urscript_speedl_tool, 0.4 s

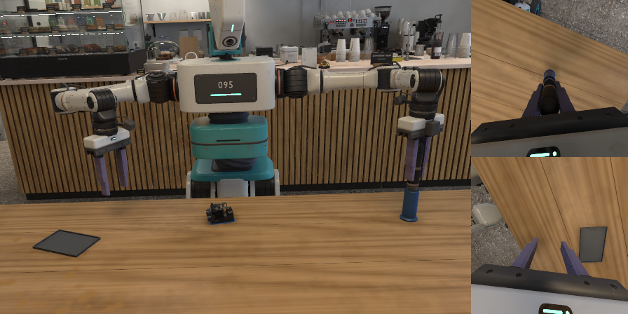R -375 444 1055, 1 100 0, -52 0 -85, 60. L 484 414 999, 0 100 0, 88 0 48, 30. Base. Camera 552, -1 33 95, 100 4 0

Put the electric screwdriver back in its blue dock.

speedl(in_tool([0.000, 0.000, 0.000, 0.00, 0.00, 0.00]), a=5) # right
rq_move(135) # right
speedl(in_tool([-0.001, 0.000, 0.000, 0.00, 0.00, 0.00]), a=5) # left
rq_move(155) # left
set_base([0.000, 0.000, 0.000])
